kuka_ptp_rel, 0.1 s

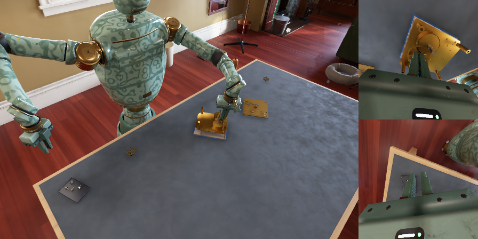R joints 54 123 -74 120 118 -68 -18, 228 -556 155, 0 0 -100, -57 82 0, 14. L joints 72 29 -63 77 115 -125 41, 547 193 98, -14 -5 -99, -69 -71 13, 3. Torso joints 284. Base. Camera 1038 -549 866, -55 49 -68, 67 75 0

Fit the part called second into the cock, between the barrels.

L: PTP_REL {A1 -0.74, A2 -0.34, A3 1.45, A4 -0.11, A5 -0.17, A6 -1.30, A7 -6.50}
L: GRIP(0.1)
